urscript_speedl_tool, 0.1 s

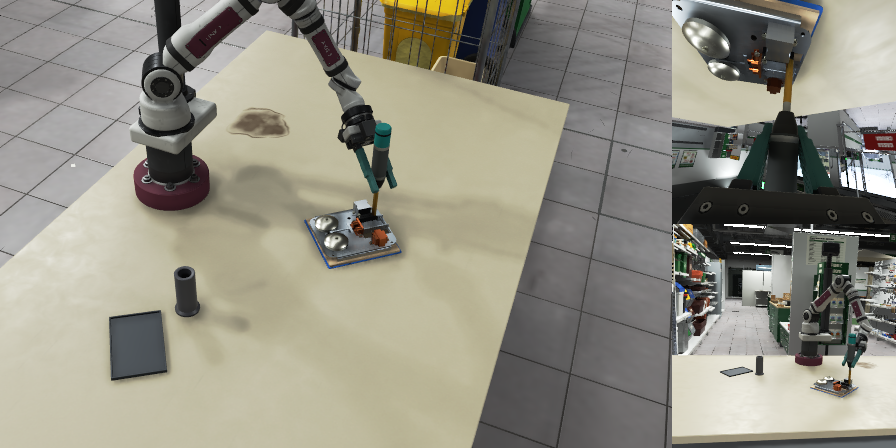R 164 929 1248, 37 57 -73, 90 -2 44, 33. Camera 1820, 4 64 77, 100 -7 0

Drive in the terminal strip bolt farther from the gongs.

speedl(in_tool([0.000, 0.000, 0.000, 0.00, 0.00, 0.00]), a=5)
rq_move(255)
